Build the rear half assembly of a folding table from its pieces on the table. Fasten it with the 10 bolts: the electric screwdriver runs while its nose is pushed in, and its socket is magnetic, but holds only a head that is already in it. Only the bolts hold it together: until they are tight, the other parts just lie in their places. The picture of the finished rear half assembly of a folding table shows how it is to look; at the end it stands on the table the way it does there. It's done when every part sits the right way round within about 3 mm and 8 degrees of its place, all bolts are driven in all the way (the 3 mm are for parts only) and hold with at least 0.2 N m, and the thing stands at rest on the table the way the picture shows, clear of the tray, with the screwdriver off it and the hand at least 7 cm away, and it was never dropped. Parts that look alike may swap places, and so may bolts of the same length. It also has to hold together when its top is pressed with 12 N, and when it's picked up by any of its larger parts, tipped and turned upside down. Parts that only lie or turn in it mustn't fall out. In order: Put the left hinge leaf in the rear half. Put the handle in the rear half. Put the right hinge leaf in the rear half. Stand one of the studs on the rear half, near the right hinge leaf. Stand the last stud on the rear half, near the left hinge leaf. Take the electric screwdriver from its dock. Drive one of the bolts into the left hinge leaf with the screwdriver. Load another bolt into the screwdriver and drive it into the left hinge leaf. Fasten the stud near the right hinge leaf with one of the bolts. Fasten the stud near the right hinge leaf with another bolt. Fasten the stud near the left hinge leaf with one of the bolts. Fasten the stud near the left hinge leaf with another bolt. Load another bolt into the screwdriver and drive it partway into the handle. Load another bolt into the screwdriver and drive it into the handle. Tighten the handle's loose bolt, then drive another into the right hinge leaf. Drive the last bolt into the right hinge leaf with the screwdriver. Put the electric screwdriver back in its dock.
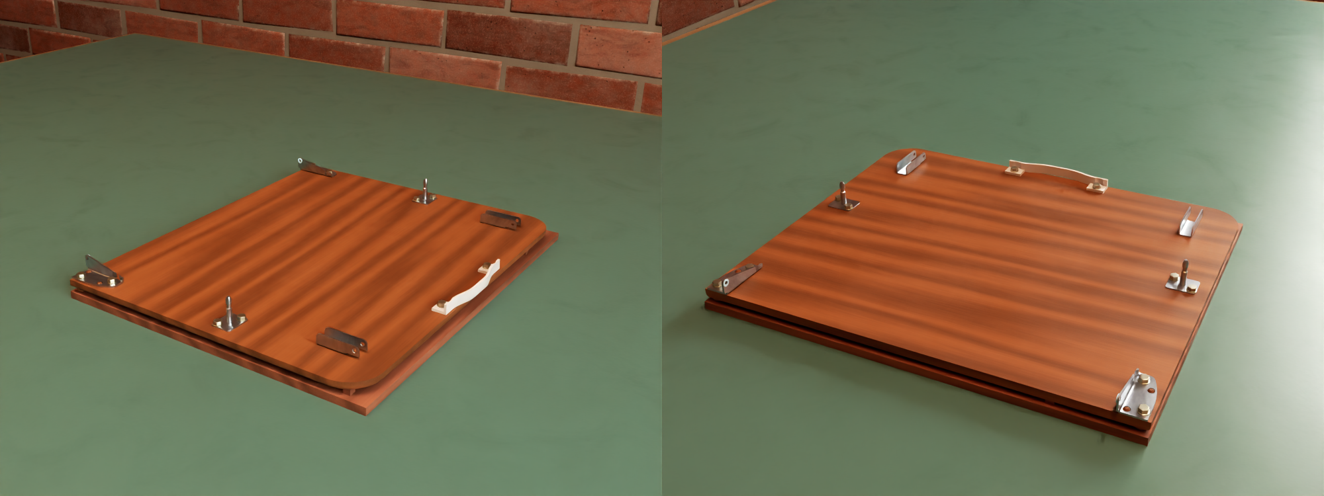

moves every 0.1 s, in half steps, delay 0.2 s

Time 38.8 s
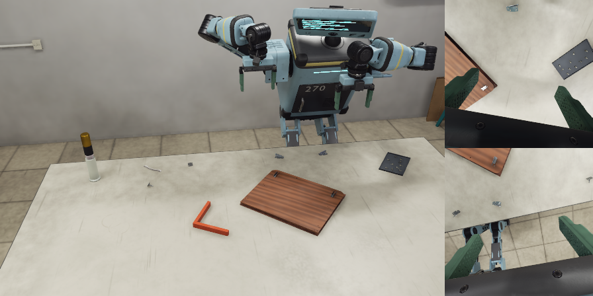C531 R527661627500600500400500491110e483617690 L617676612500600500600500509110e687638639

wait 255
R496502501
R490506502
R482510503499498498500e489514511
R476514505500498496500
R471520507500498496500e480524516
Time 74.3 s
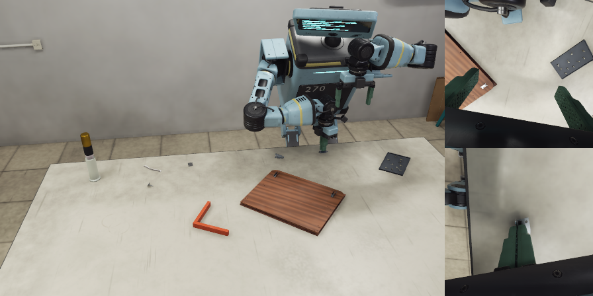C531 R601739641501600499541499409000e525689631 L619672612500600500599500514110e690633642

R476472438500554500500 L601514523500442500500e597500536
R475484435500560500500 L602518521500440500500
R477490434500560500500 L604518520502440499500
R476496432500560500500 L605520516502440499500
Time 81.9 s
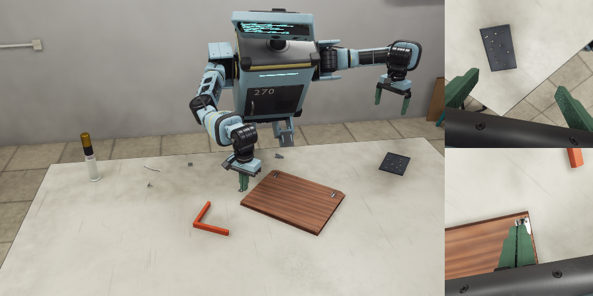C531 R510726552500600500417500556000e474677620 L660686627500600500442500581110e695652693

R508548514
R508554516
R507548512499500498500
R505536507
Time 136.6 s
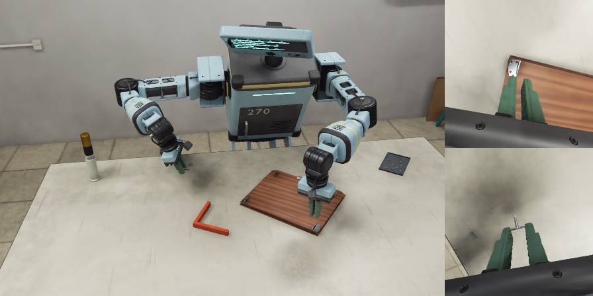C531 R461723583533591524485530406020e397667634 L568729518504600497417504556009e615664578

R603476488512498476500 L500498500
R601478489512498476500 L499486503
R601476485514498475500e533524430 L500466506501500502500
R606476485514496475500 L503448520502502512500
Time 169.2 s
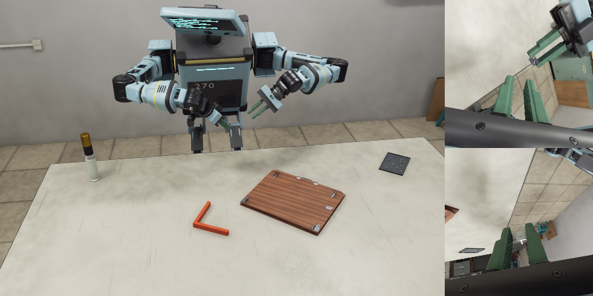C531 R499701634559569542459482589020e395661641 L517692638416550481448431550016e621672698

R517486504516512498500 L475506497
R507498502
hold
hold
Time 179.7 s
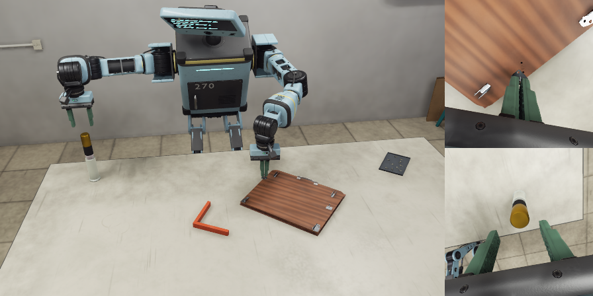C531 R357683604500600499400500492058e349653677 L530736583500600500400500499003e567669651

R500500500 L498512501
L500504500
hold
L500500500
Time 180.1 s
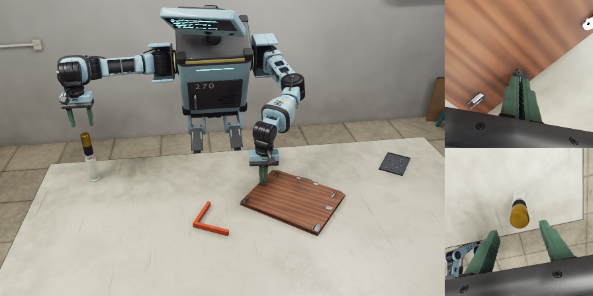C531 R357683604500600499400500492058e349653677 L530739583499600500400499499003e566670650

hold
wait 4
L500502500
L500504500
L499504498
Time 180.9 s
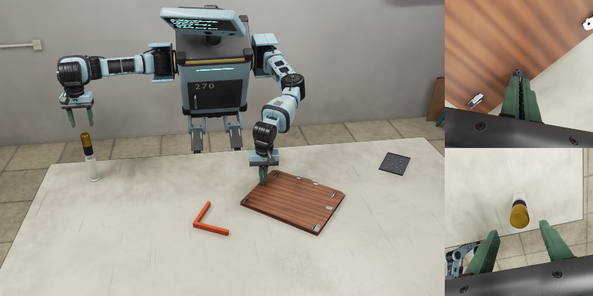C531 R357683604500600499400500492058e349653677 L530740583499600500400499499003e566670650

L499504498
L500504500
L500506500
hold
hold
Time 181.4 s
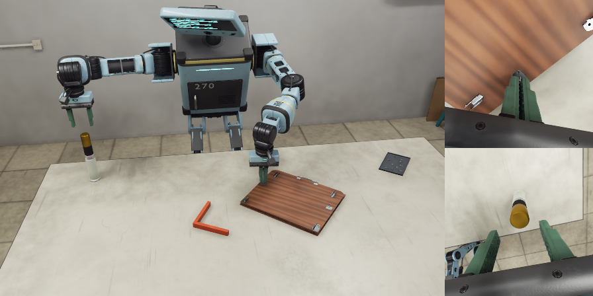C531 R357683604500600499400500492058e349653677 L530740583499600499400499499003e565671650

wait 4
Le503512501
hold
L504506499
L506506498
L504506500
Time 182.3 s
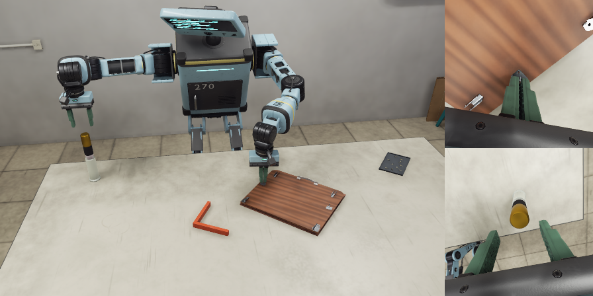C531 R357683604500600499400500492058e349653676 L530740583499600499400499499003e566672650

L501506502
L501508502
L502508499
hold
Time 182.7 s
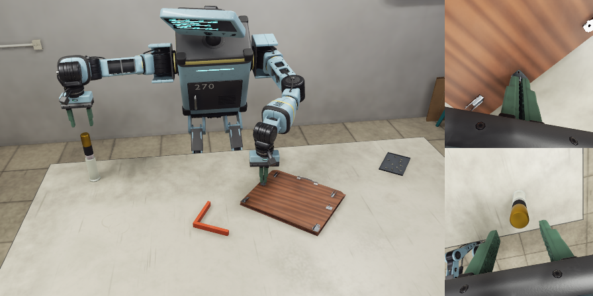C531 R357683604500600499400500492058e349653676 L530740582499600499400499499003e566672650

L503508503
hold
L500508500
hold
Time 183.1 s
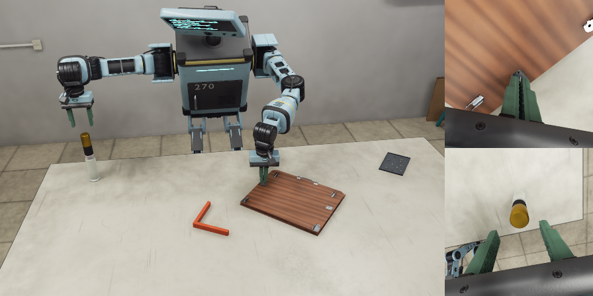C531 R357683604500600499400500492058e349653676 L530740582499600499400499499003e566672651

L503508501
hold
hold
hold
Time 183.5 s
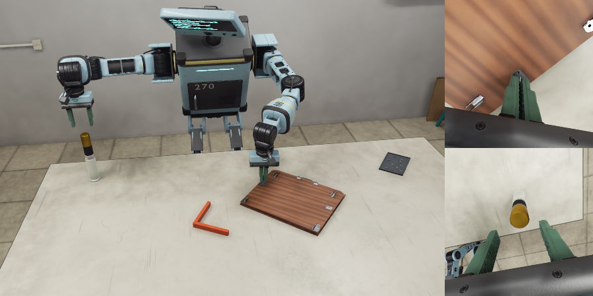C531 R357683604500600499400500492058e349653676 L530740582499600499400499499003e566672650

hold
Le499514503
hold
hold
L505508502
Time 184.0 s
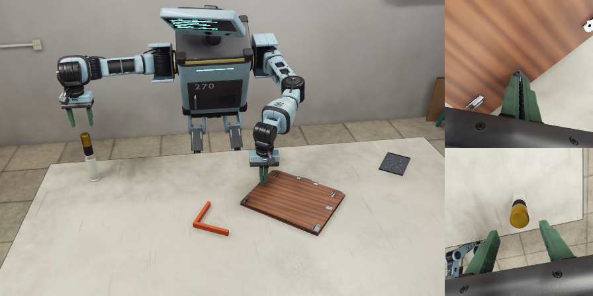C531 R357683604500600499400500492058e349653677 L530740582499600499400499499003e566673651

L503508503
L501508502
L500506500
L504506499
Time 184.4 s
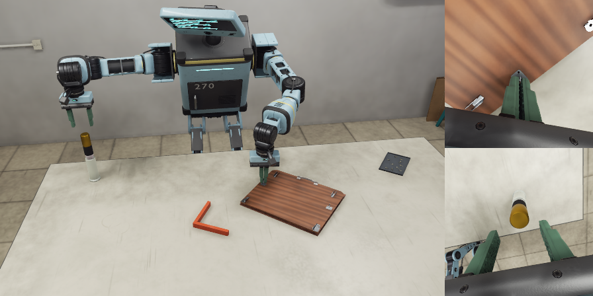C531 R357683604500600500400500492058e349653677 L530740582499600499400499499003e566673651

L504506500
L501506504
L501506502
L501508497
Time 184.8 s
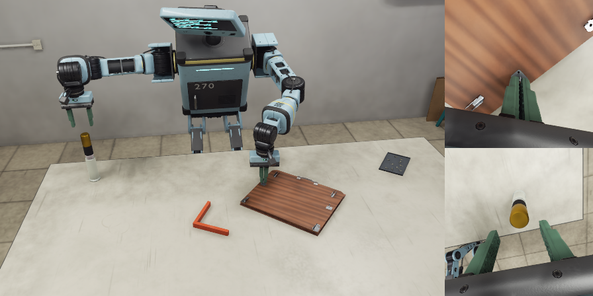C531 R357683604500600499400500492058e349653677 L530740582499600499400499499003e566673651

hold
L502508499
L503508501
hold
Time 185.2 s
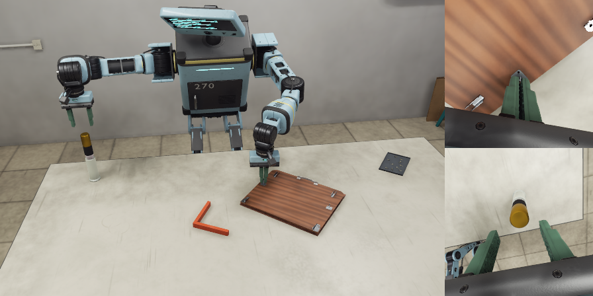C531 R357683604500600499400500492058e349653677 L530740582499600499400499499003e565673651

hold
hold
Le503514501
hold
L503508501500502500514
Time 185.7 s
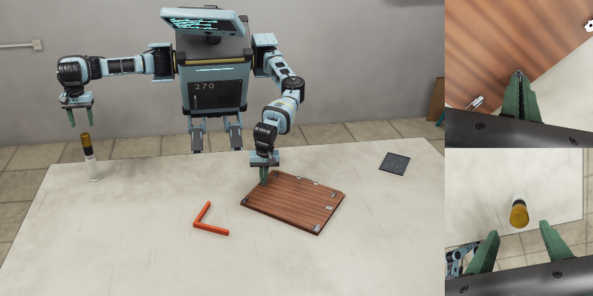C531 R357683604500600499400500492058e349653677 L530740582499600499400499499003e566674651

L503508501500502500509
hold
hold
L500494500
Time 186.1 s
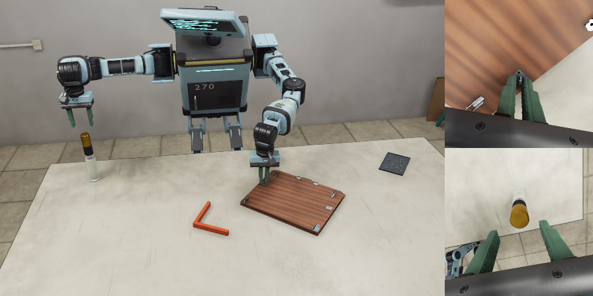C531 R357683604500600499400500492058e349653676 L531741583499600499400499500012e567675651

L498480501
L496464501
L498448501
L500442500
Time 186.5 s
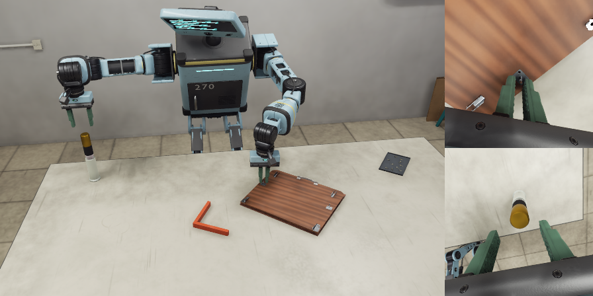C531 R357683604500600499400500492058e349653676 L530738583499600499400499500012e567673651

L499452498
L499472498
L500488500
hold
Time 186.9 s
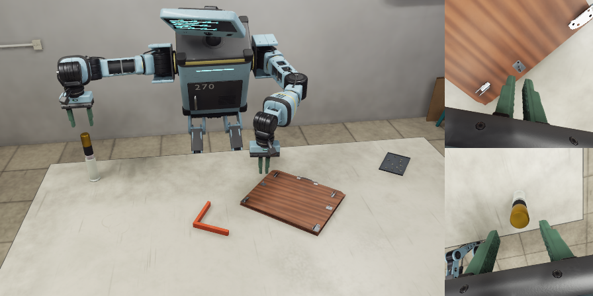C531 R357683604500600499400500492058e349653676 L530727583499600499400499500012e568668651

L500500500
hold
hold
hold
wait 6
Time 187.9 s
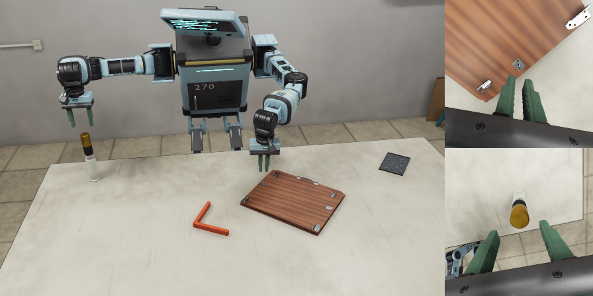C531 R357683604500600499400500492058e349653676 L530727583499600499400499500012e568668651

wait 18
R500510500e498496505
R497526499
R497544499
R497562499
R498568501
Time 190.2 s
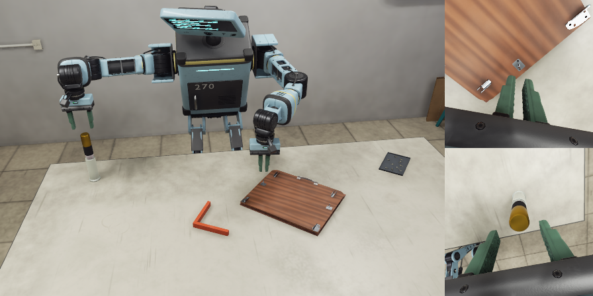C531 R357689604500600499400500492058e348654678 L530727583499600499400499500012e568668651

R498570501
R500562500
R500550500
R500536500
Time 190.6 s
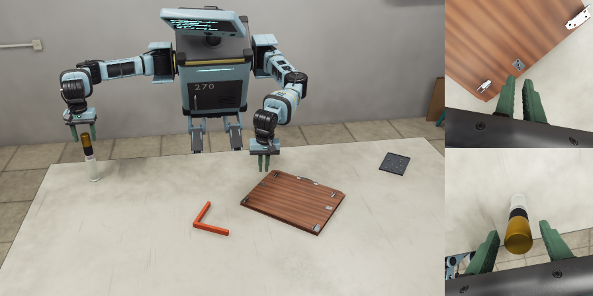C531 R356704603500600500400500492058e347660679 L530727583499600499400499500012e568668651

R500522500
R500514500
R502512499
R502508499
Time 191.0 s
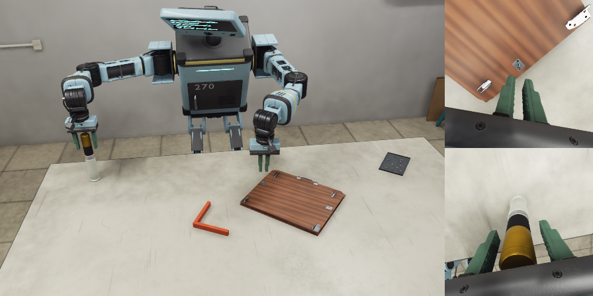C531 R356710603500600499400500492058e346661680 L530727583499600499400499500012e568668651

R500504500
hold
R500500500500500500460
R500500500500500500460
R500500500500500500460
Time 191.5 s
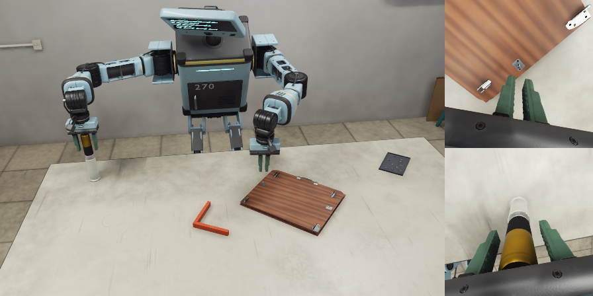C531 R356711603500600499400500492058e346662680 L530727583499600499400499500012e568668651

R500500500500500500460
R500500500500500500490
R500500500500500500490
R500500500500500500490
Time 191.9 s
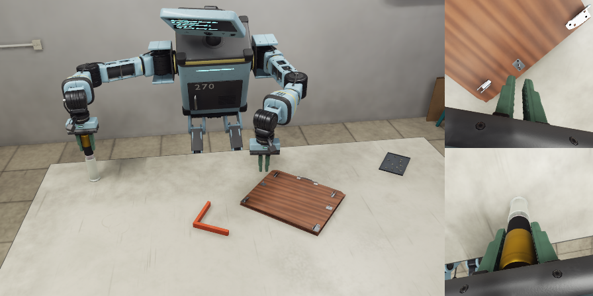C531 R357711603500600499400500492035e346662680 L530727583499600499400499500012e568668651

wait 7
R500488500
R503468501
R503442501e504476494
R502420499 Le497500499
R500410500
R499414503e511472489
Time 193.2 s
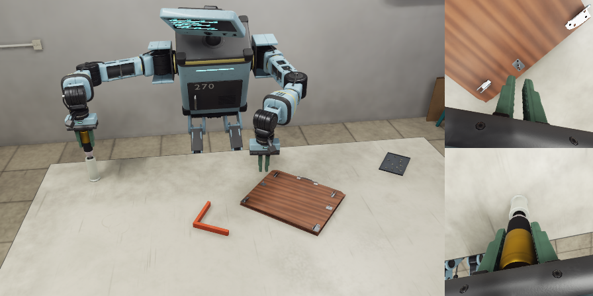C531 R357699603500600499400500492035e347658679 L530726582499600499400499500012e567667651

R501408502500500500500
R501414504
R501428502
R500448500
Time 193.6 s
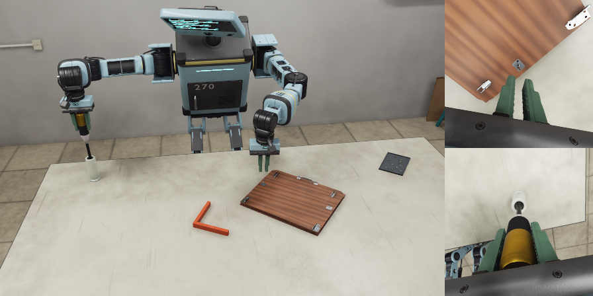C531 R357683604500600500400500492035e350652676 L530727583499600499400499500012e568668651

R500468500
hold
hold
hold
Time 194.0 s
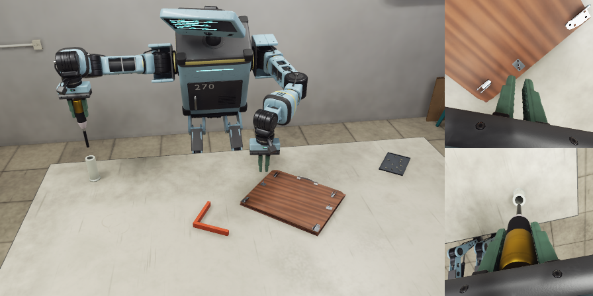C531 R357673604500600500400500492035e351649675 L530727583499600499400499500012e568668651

hold
R500498500
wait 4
B500501500
B501503500
B502506500
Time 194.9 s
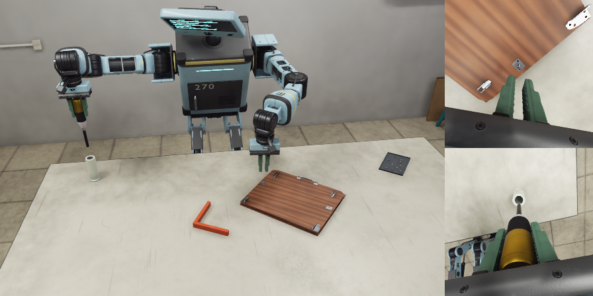C531 R357673604500600500400500492035e352649675 L530727583499600499400499500012e568668651

B504509500
B505511500
B505514500
B506517500
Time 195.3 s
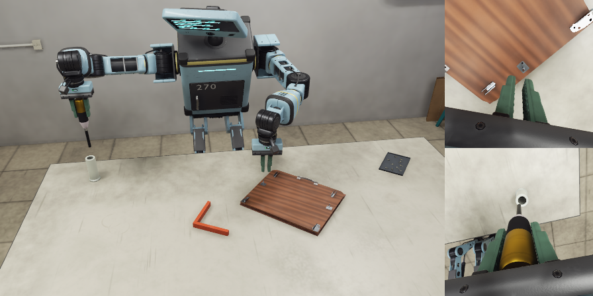C531 R360673603500600500400500492035e355649673 L534727581499600499400499500012e572668650

B508520500
B509522500
B509524500
B510526500
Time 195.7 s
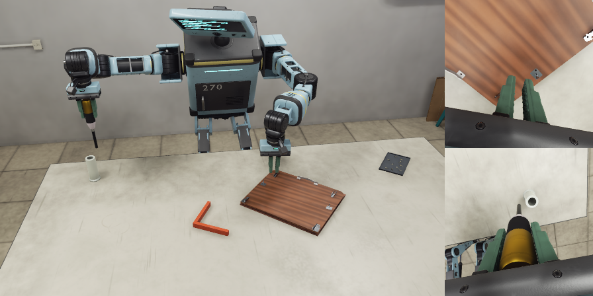C531 R370673600500600500400500492035e364649671 L544727578499600499400499500012e580668647

B511529500
B511530500
B512532500
B513534500
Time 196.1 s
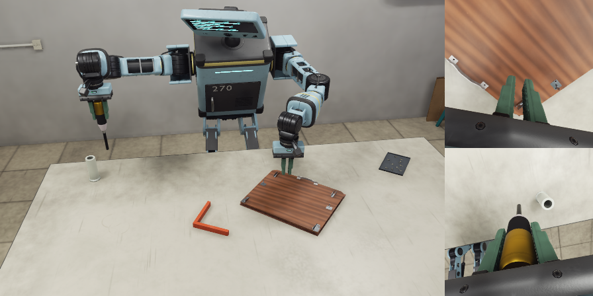C531 R382673597500600500400500492035e376649667 L555727575499600499400499500012e593668643

B514535500
B514536501
B514537501
B514538500
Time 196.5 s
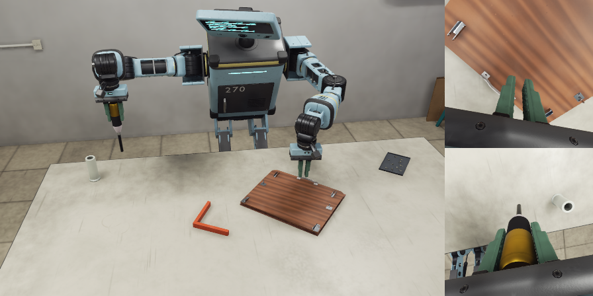C531 R398673592500600500400500492035e392649662 L571727571499600499400499500012e609668639

B515539500
B515540500
B515540500
B515539500
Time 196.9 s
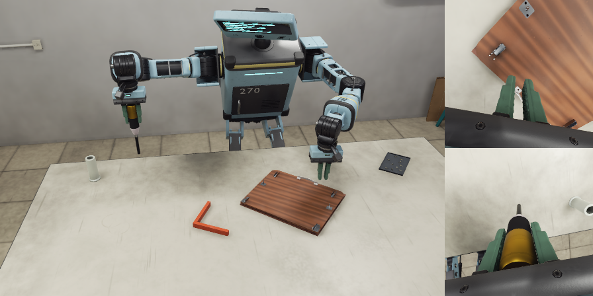C531 R415673587500600500400500492035e410649657 L589727566499600499400499500012e626668634

B515539500
B515538500
B515538500
B514537500
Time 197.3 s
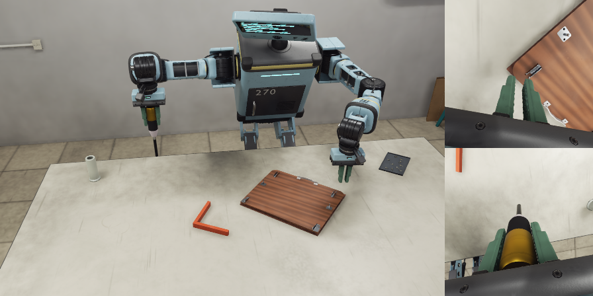C531 R433673582500600500400500492035e427649652 L606727560499600499400499500012e644668629

B514537500
B513535500
B513533500
B512532500
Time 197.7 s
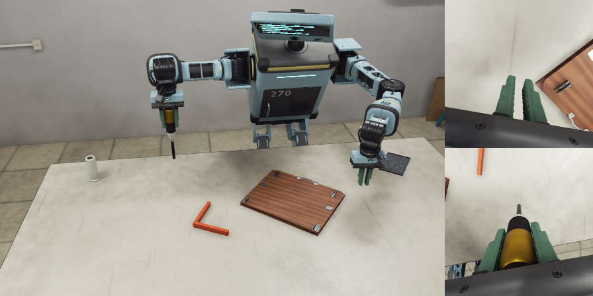C531 R449673577500600500400500492035e444649647 L623727556499600499400499500012e661668624

B511530500
B511529500
B510526500
B509524500
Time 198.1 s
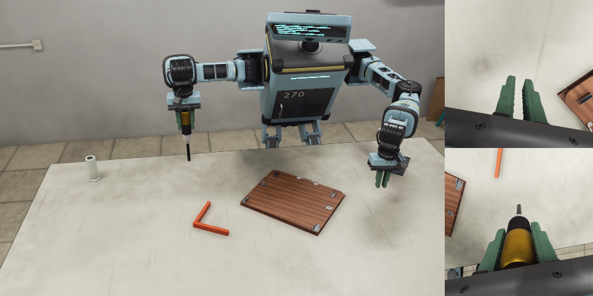C531 R465673572500600500400500492035e458649643 L638727551499600499400499500012e674668620

B508522501
B507519500
B506516500
B506514500
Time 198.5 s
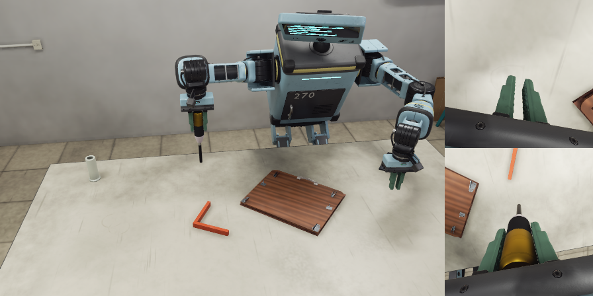C531 R473673570500600500400500492035e468649640 L647727549499600499400499500012e684668617

B505511500
B503508500
B502505500
B501503500
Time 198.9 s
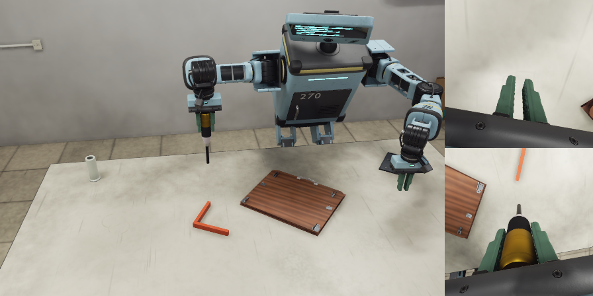C531 R479673568500600500400500492035e473649639 L652727547499600499400499500012e689668615

hold
hold
hold
hold
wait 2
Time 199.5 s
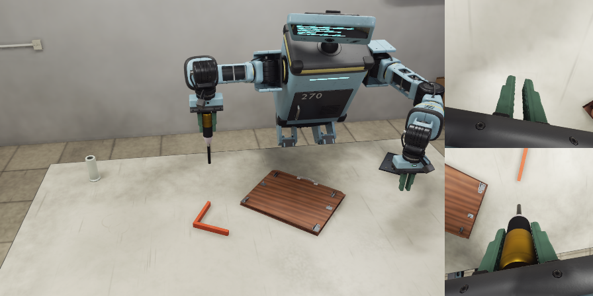C531 R479673568500600500400500492035e474649639 L653727547499600499400499500012e690668615

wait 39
R503498501 L501500504
R515494501 L503500520500492500500
R534490500 L509502539500484500500
R560484500e509484495 L515502563500474500500
R582482503 L519500583502464499500
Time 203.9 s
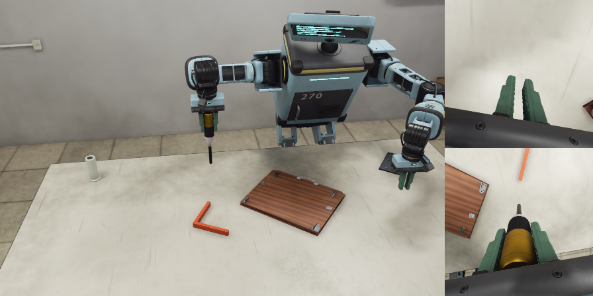C531 R483673568500600500400500492035e474649638 L653727551499600499400499494012e696668617

R595476502 L518498598503460501500
R598476499e526476477 L517498605503458501503
R598474499500502500500 L517504607502456499500
R596472500 L519508604502456499495
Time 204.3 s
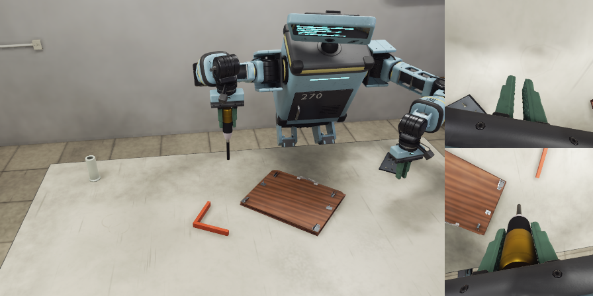C531 R505668568500600500400500492035e478645634 L658727574499600499407499462015e713669626

R594474500e535468474 L517510605503458501500
R592476499e537460479 L517508605503458501500
R594476500 L518508602502456499500
R595480502 L517514601502458499500
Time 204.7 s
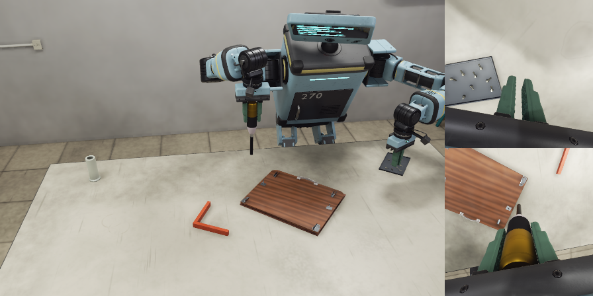C531 R525663568500600500400499493035e486638629 L662729597500600499425499434010e726669637

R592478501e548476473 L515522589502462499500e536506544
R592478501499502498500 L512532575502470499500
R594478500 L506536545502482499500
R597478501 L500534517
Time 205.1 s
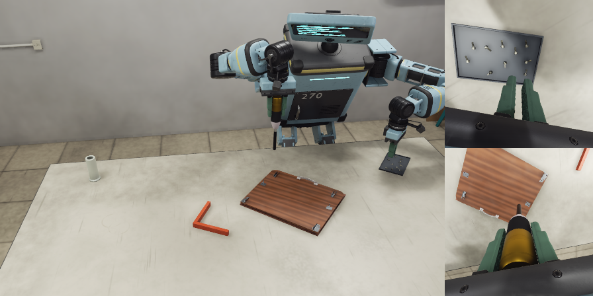C531 R543659568500600499400500494035e497633622 L664733613500600500442500418010e734672646

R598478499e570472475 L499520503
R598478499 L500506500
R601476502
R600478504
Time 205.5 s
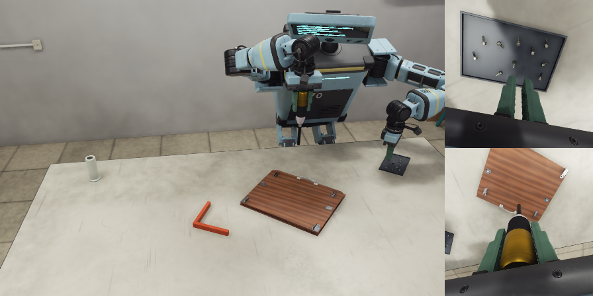C531 R568654568500600500400500494035e512628616 L665738616500600500445500417010e734674647

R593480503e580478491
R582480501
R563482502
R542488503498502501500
